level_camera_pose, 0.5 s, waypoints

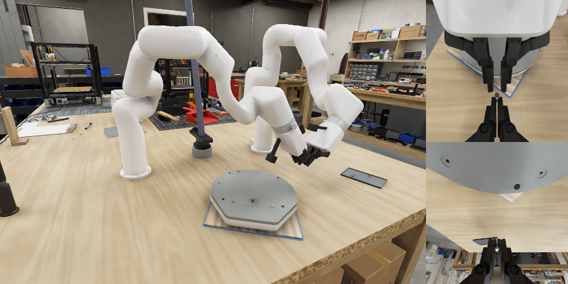R 309 324 751, 50 83 25, -44 0 90, 11. L 360 342 776, -63 71 -31, -44 0 90, 2. Camera 456, 1 34 94, 100 -2 0
R577581438550583525456500590011 L590586444437571469456500590002

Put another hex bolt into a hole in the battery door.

R579584439550583524457500590011 L590586444436571469456500590000
